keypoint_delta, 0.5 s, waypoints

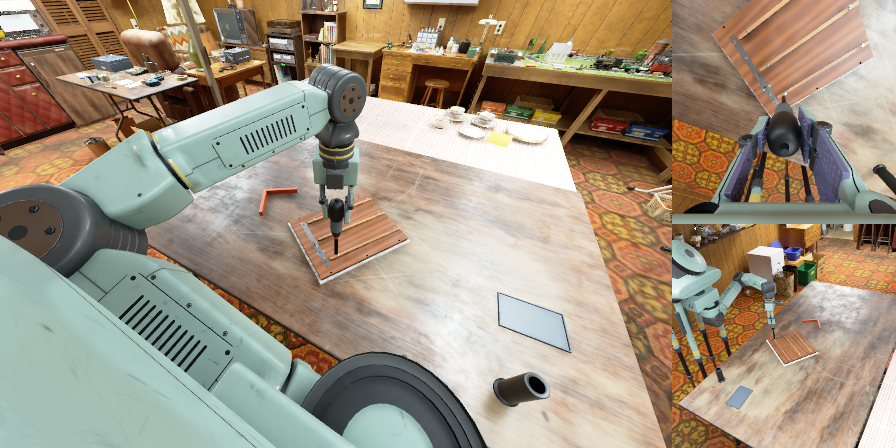R 1 360 375, 0 100 0, 100 0 -6, 36. Base. Head 28 47. Camera 1337, 0 73 68, 100 0 0

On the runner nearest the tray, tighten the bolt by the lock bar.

R503500501534500496462500500 B500500500 E500500
